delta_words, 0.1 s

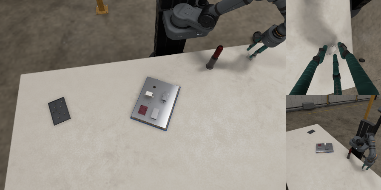R 670 949 699, -11 98 13, -64 -17 75, 45. Base. Camera 1002, -2 92 40, 100 2 0

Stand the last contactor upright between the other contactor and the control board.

R left 1 down 8 away 1 tipaway 0
